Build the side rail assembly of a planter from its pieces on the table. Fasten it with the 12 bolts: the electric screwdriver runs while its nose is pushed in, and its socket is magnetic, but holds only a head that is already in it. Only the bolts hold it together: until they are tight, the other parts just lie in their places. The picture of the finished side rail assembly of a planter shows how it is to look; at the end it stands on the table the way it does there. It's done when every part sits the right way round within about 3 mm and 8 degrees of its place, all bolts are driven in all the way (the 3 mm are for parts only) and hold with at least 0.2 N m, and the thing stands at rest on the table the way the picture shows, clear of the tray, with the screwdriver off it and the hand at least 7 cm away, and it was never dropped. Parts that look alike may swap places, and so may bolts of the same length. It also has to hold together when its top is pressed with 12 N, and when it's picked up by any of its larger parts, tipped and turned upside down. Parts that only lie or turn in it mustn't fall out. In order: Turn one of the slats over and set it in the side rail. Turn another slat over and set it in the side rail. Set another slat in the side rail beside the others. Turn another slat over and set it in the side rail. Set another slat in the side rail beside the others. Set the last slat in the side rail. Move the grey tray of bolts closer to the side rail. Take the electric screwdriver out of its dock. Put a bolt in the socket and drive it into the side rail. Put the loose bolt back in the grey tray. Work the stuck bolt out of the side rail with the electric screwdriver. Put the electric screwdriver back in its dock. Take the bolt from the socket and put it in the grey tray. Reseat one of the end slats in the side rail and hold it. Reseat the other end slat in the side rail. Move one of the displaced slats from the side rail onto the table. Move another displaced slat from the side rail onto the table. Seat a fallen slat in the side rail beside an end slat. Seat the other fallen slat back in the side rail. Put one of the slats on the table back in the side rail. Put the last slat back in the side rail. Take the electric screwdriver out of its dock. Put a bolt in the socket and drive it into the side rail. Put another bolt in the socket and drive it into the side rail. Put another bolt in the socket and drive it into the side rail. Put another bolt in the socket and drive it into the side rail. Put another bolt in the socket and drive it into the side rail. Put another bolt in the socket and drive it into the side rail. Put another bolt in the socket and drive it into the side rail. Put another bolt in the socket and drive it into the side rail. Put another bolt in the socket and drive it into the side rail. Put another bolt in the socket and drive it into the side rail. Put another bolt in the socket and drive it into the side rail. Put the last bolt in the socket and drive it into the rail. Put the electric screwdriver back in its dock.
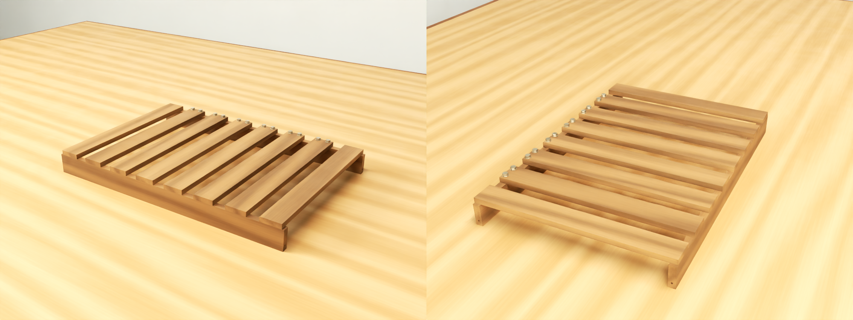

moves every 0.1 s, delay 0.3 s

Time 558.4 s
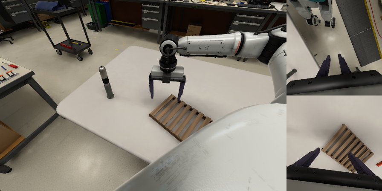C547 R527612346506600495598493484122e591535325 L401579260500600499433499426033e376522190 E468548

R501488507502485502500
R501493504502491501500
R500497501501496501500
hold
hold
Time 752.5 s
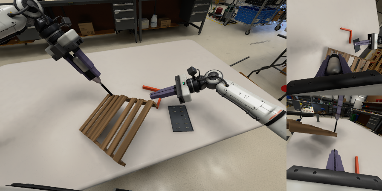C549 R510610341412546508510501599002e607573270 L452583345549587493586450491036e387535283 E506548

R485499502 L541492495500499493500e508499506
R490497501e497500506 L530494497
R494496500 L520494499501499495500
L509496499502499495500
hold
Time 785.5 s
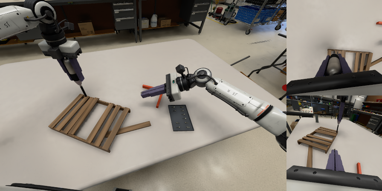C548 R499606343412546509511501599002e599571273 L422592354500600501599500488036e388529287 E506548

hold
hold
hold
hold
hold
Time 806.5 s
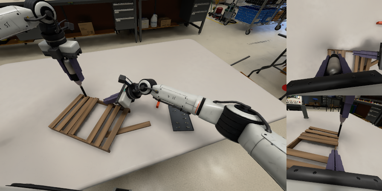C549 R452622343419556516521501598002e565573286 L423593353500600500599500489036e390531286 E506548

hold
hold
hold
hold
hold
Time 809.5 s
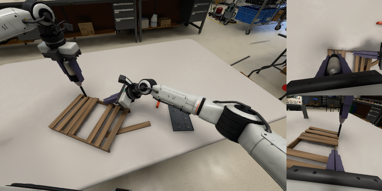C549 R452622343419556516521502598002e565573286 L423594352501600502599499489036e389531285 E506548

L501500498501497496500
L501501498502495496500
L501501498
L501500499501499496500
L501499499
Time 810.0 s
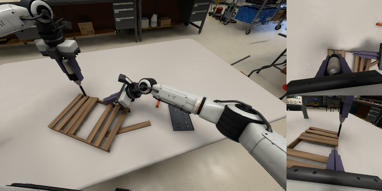C548 R451619344419556517522502598002e564570286 L422591353501600502599499490036e387527286 E506548

L501498499
L501496499
L501495499
L501493499
L501492499
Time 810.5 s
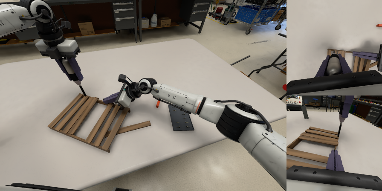C548 R451619344419556517522502598002e564570286 L422591353501600502600499492036e387527286 E506548

hold
hold
hold
hold
hold
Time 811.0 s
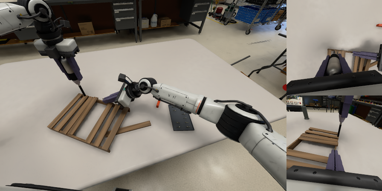C548 R451618343418555517521502598002e564570286 L421590353501600502600499493036e386527285 E506548

hold
hold
hold
hold
hold
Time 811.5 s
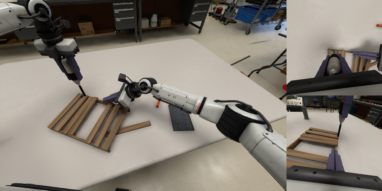C548 R451618343418555517521502598002e564570286 L421590353501600502600499492036e386527285 E506548

hold
hold
hold
hold
hold
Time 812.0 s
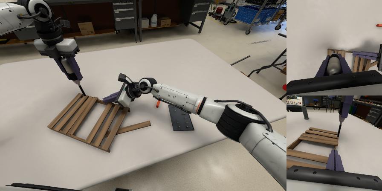C548 R451618343418555517521502598002e564570286 L421590353501600502600499492036e387527285 E506548

hold
hold
hold
hold
hold
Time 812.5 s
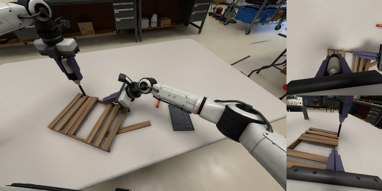C548 R451618343418555517521502598002e564570286 L421589353501600502600499492036e387527285 E506548

hold
hold
hold
hold
hold
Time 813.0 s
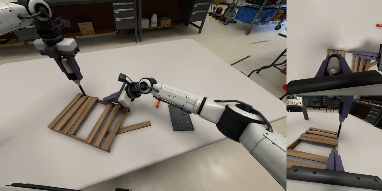C548 R451618344418555517521502598002e564570286 L421589353501600502600499492036e387527285 E506548

hold
hold
hold
hold
hold
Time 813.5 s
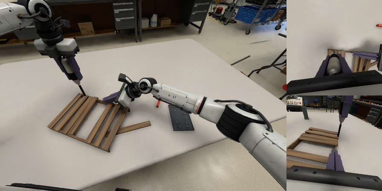C548 R451618344418555517522502598002e564570286 L421589353501600502600499492036e387527285 E506548

hold
hold
hold
hold
hold
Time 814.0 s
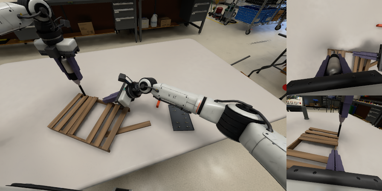C548 R451618344418555517521502598002e564570286 L421589353501600502600499493036e387527285 E506548

hold
hold
hold
hold
hold
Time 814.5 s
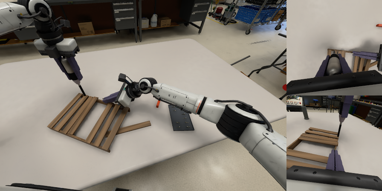C548 R451618344418555517521502598002e564570286 L421589353501600502600499492036e387527285 E506548

hold
hold
hold
hold
hold
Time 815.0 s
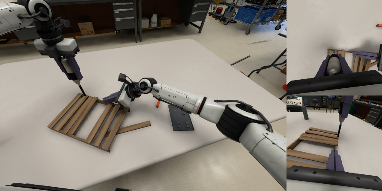C548 R451618344418555517521501598002e564570286 L421589353501600502600499492036e387527285 E506548

hold
hold
hold
hold
hold
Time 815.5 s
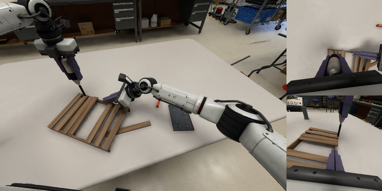C548 R451618344418555517521501598002e564570286 L421589353501600502600499493036e387527285 E506548

hold
hold
hold
hold
hold
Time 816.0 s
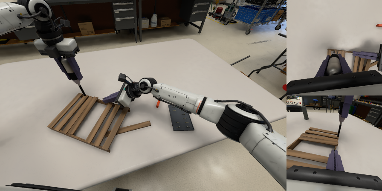C548 R451618344418555517522502598002e564570286 L421589353501600502600499492036e387527285 E506548

hold
hold
hold
hold
hold
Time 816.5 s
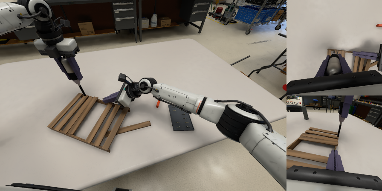C548 R451618344418555517522502598002e564570286 L421589353501600502600499492036e387527285 E506548

hold
hold
hold
hold
hold
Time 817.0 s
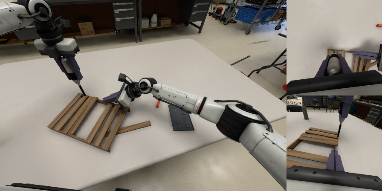C548 R451618344418555517522502598002e564570286 L421589353501600502600499493036e387527285 E506548

hold
hold
hold
hold
hold
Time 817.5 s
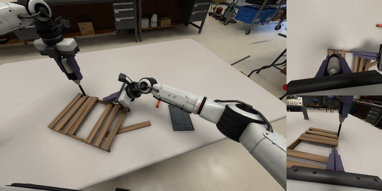C548 R451618344418555517522502598002e564570286 L421589353501600502600499492036e387527285 E506548

hold
hold
hold
hold
hold
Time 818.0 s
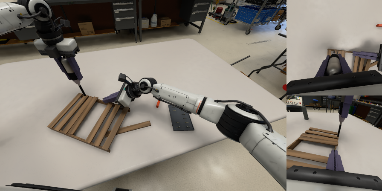C548 R451618344418555517522502598002e564570286 L421589353501600502600499492036e387527285 E506548

hold
hold
hold
hold
hold
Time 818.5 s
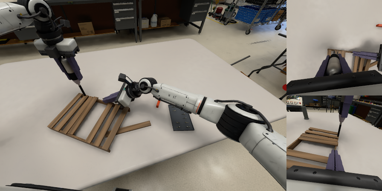C548 R451618344418555517522502598002e564570286 L421589353501600502600499492036e387527285 E506548

hold
hold
hold
hold
hold
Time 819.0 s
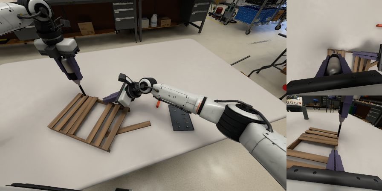C548 R451618344418555517522502598002e564570286 L421589353501600503600499492036e387527285 E506548

hold
hold
hold
hold
hold
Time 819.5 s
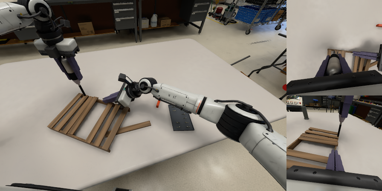C548 R451618344418555517522502598002e564570286 L421589353501600502600499492036e387527285 E506548

L502496500
L502497500
L502499500
L502499500
L502499500501497497500
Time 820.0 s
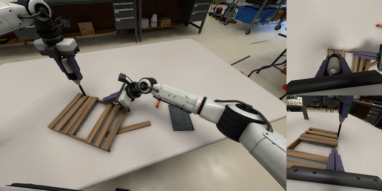C548 R451618344418555517522502598002e564570286 L421590353501600502600499492036e387527285 E506548

L502498500501493497500
R502506500 L502498500502489496500
L501498500502485496500
L502498500502484497500
L502499500502484497500
